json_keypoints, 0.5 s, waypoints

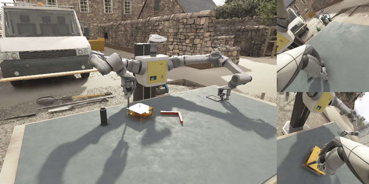R 514 -470 175, 13 -3 -99, -28 96 -7, 19, tips 15 27 133, 27 64 135, 7 62 134, -11 47 60. L 611 352 7, 0 0 -100, 100 -6 0, 1, tips 18 -38 123, 19 -63 124, 7 -47 80, -11 -44 71. Base. Camera 1468 -893 549, -84 43 -33, 46 89 -1
{"right": {"points": [497.7, -466.0, 293.8, 519.1, -488.6, 176.2, 508.1, -450.9, 173.6], "thumb": [14.8, 27.4, 133.5], "index": [27.0, 63.6, 135.2], "middle": [7.5, 62.4, 134.3], "ring": [-11.5, 46.7, 60.1]}, "left": {"points": [611.1, 352.5, 127.0, 621.1, 351.6, 7.0, 600.6, 352.7, 7.0], "thumb": [17.6, -38.3, 122.6], "index": [18.7, -63.3, 123.7], "middle": [7.1, -46.7, 80.1], "ring": [-10.6, -43.7, 71.4]}, "base": [0.0, 0.0, 0.000]}

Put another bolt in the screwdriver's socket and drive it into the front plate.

{"right": {"points": [497.9, -467.5, 287.5, 517.0, -483.0, 169.4, 510.1, -459.3, 167.8], "thumb": [5.8, 54.3, 124.4], "index": [22.6, 45.8, 128.3], "middle": [7.0, 56.4, 131.7], "ring": [-10.6, 46.0, 60.1]}, "left": {"points": [611.1, 351.5, 126.0, 622.0, 350.6, 6.0, 599.9, 351.8, 6.0], "thumb": [17.6, -38.2, 122.5], "index": [17.7, -66.2, 125.3], "middle": [7.0, -46.9, 79.4], "ring": [-10.6, -43.7, 71.5]}, "base": [0.0, 0.1, 0.000]}
